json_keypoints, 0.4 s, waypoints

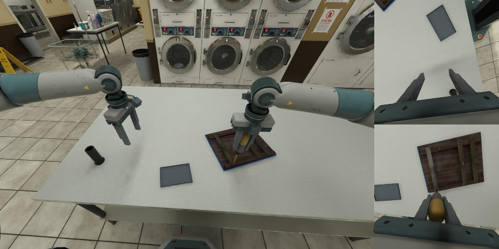R 496 -201 163, 0 0 -100, -1 -100 0, 35. L 528 269 176, 0 0 -100, -98 18 0, 80. Base. Camera 136 5 631, 72 4 -70, 5 -100 0
{"right": {"points": [496.2, -200.7, 283.1, 496.2, -173.4, 163.1, 495.9, -228.6, 163.2]}, "left": {"points": [527.5, 269.0, 295.7, 478.3, 277.4, 175.6, 576.8, 259.6, 175.7]}, "base": [0.0, 0.0, 0.000]}

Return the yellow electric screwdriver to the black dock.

{"right": {"points": [497.9, -200.8, 407.7, 497.9, -178.1, 287.7, 497.6, -223.3, 287.7]}, "left": {"points": [527.9, 268.7, 295.5, 478.6, 277.1, 175.4, 577.2, 259.3, 175.5]}, "base": [0.0, 0.2, 0.000]}
